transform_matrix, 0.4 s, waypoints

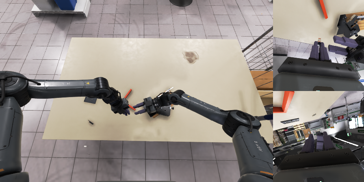R 368 4 154, -26 92 -29, -96 -24 10, 33. L 349 61 163, -25 -36 -90, 33 -91 27, 8. Base. Head 0 69. Camera 216 0 894, 36 0 -93, 0 -100 0
right matrix: -0.019 -0.965 -0.262 0.368 -0.308 -0.244 0.920 0.004 -0.951 0.098 -0.293 0.154; gripper: 0.033
left matrix: 0.909 0.330 -0.255 0.349 0.229 -0.906 -0.357 0.061 -0.349 0.266 -0.899 0.163; gripper: 0.008
base: 0.000 0.000 0.000
head: 0.001 1.201

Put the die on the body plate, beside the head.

right matrix: -0.019 -0.965 -0.261 0.366 -0.310 -0.243 0.919 0.007 -0.950 0.098 -0.295 0.152; gripper: 0.031
left matrix: 0.926 0.268 -0.265 0.349 0.162 -0.918 -0.362 0.056 -0.340 0.293 -0.894 0.165; gripper: 0.005
head: 0.002 1.201
